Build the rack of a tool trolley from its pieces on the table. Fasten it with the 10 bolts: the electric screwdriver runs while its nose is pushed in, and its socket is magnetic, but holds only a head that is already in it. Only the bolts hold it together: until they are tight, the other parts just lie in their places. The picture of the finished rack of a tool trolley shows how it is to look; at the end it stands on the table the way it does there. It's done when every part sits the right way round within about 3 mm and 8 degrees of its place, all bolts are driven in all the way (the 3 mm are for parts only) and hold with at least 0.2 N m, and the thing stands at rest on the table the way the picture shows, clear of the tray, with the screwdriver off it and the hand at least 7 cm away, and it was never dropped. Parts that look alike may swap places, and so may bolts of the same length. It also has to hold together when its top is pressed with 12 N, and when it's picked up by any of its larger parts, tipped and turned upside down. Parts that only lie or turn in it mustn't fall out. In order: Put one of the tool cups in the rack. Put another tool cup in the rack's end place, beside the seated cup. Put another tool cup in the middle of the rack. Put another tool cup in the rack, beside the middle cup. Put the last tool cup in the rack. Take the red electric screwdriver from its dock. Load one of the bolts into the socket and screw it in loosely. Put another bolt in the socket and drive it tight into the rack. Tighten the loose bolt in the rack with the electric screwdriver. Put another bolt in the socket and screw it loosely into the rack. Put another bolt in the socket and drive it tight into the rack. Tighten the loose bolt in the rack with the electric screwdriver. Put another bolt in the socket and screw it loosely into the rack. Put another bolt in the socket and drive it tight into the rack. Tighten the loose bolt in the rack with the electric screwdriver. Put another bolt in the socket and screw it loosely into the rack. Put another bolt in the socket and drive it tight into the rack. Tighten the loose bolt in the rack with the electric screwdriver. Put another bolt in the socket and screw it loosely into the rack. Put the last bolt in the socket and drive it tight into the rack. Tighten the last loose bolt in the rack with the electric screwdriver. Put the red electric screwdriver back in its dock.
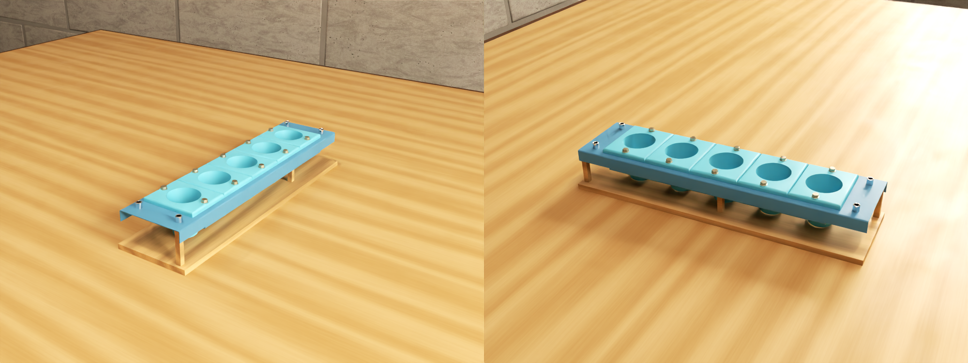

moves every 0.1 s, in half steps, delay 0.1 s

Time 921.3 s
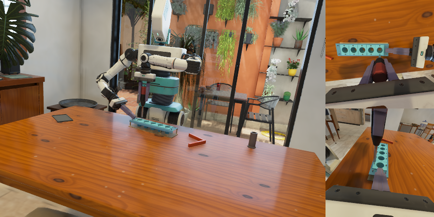C514 R462614629578551464458501409000e384569727 L473580632502600499406502533034e541518602

L501500498
L502500499
L502500501
L501500504
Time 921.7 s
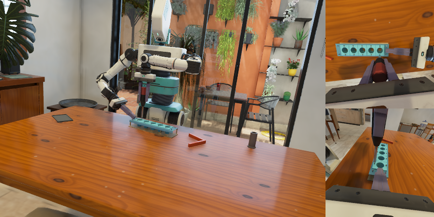C514 R462614629578551464458501409000e384569727 L473581631502600499406502533034e541518602

hold
L498502501
hold
L498500499
